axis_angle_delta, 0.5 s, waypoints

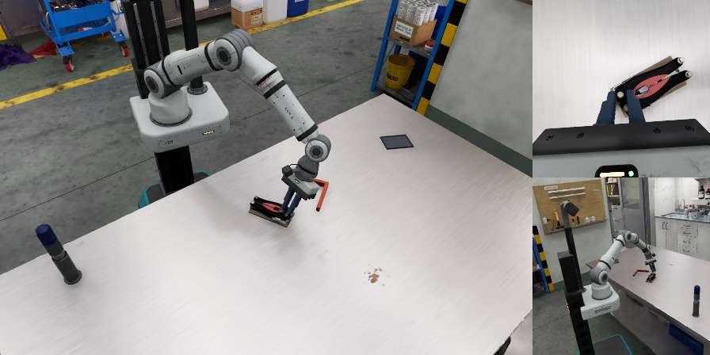R 647 223 64, 9 -43 -90, -97 -26 2, 17. Base. Camera 1333 -184 979, -64 31 -70, 41 91 2

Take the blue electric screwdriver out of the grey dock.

position: -1.6 -16.6 6.9; rotation: 0.14 0.77 0.63 28.7; gripper: 5.6
base: 0.0 0.0 0.0
